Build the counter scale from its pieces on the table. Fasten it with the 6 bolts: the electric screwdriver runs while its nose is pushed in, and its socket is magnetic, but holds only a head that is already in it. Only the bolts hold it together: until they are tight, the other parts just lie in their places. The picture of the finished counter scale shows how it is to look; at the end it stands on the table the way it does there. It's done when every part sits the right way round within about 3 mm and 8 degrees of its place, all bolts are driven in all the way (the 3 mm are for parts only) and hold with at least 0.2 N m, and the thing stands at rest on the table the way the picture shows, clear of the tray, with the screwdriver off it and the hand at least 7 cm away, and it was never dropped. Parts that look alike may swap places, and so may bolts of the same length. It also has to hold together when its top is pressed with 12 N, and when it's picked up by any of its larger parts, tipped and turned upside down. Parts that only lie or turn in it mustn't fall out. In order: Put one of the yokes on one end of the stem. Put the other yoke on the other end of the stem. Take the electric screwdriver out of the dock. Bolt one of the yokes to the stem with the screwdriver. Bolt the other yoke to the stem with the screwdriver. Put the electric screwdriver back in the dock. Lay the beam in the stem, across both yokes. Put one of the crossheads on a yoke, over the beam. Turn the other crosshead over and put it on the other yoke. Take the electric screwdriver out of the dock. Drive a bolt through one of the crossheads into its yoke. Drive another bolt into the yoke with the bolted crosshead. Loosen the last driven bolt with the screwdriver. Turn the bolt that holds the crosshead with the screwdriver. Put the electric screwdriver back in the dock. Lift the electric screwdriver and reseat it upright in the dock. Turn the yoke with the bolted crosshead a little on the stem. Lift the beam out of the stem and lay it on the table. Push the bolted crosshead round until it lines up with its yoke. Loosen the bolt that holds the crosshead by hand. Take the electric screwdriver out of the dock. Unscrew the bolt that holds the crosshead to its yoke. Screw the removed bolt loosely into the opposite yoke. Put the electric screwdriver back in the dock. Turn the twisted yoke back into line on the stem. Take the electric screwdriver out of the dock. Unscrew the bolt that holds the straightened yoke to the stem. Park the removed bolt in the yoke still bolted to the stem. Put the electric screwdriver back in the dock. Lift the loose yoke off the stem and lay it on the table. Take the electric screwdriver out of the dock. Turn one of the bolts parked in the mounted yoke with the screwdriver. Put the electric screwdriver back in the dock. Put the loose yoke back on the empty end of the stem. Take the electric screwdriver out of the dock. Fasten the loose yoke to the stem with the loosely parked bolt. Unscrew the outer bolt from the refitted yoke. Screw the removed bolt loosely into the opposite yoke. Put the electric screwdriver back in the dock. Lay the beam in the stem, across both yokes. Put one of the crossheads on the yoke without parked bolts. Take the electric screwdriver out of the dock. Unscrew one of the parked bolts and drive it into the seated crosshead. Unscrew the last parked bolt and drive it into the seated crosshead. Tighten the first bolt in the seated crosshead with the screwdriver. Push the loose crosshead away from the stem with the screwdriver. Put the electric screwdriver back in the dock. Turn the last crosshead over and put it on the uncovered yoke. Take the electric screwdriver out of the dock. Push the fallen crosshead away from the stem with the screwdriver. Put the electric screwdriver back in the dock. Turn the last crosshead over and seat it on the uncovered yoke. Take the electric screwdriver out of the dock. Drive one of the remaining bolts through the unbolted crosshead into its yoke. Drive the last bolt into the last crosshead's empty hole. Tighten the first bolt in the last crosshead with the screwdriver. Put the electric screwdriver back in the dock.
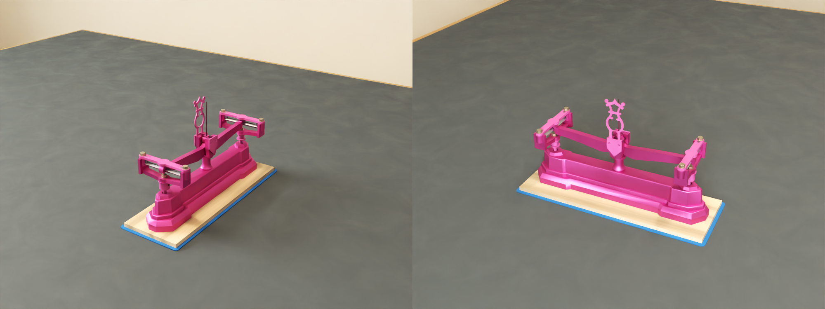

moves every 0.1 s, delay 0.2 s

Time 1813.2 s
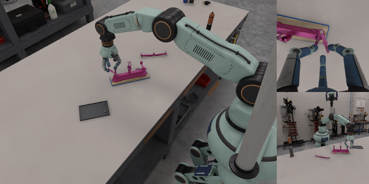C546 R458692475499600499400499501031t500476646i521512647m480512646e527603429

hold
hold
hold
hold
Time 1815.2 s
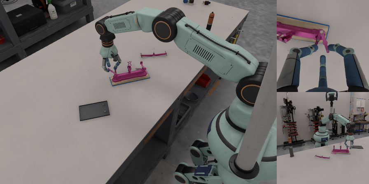C546 R458692475499600499400499501032t500476646i521512646m480512646e527603429

hold
hold
hold
hold
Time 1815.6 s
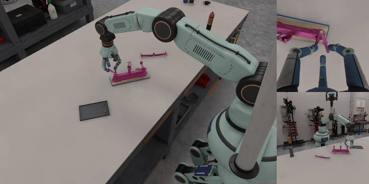C546 R458692475499600499400499501032t500476646i521512646m480512646e527603429

hold
hold
hold
hold
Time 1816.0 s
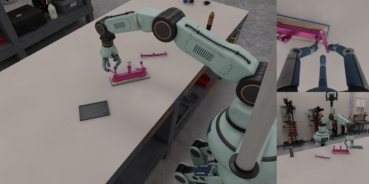C546 R458692475499600499400499501032t500476646i521512646m480512646e527603429

Ri493495497
hold
hold
hold
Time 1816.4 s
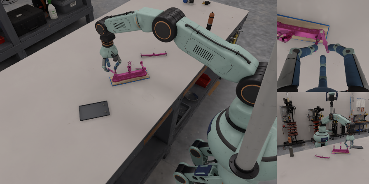C546 R458692475499600499400499501032t500476646i521512646m480512646e527603429

hold
hold
hold
hold
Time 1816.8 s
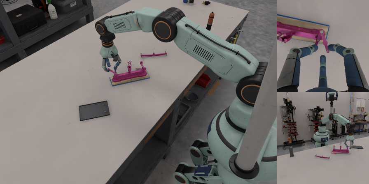C546 R458692475499600499400499501032t500476646i521512646m480512646e527603429

hold
hold
hold
hold
